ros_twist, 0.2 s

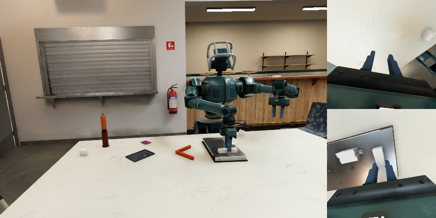R 608 -161 57, 0 1 -100, 100 -6 0, 22. L 398 260 170, -1 0 -100, -87 -50 1, 37. Base. Camera 1568 -572 467, -98 6 -18, 7 100 -4

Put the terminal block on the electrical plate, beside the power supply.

right_twist: {linear: {x: -0.002, y: 0.005, z: -0.020}, angular: {x: -0.02, y: 0.00, z: 0.00}}
right_gripper: {position: 0.012}
left_twist: {linear: {x: 0.000, y: 0.000, z: 0.000}, angular: {x: 0.00, y: 0.00, z: 0.00}}
left_gripper: {position: 0.036}
cmd_vel: {linear: {x: 0.000, y: 0.000}, angular: {z: 0.00}}
